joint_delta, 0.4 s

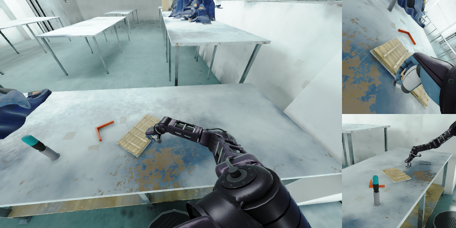R joints 31 42 -46 88 53 -50 -4, 521 -177 69, 0 -1 -100, 83 56 -1, 0, tips 14 33 90, 16 44 92, 6 37 60, -8 34 53, -17 33 48. Torso joints 729. Base. Head -34 44. Camera 119 -49 694, 59 -40 -70, -56 -83 0

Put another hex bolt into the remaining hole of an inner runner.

R498460471550246452591500t501501500i500499499m500500501r500500501l500500501 B500500500
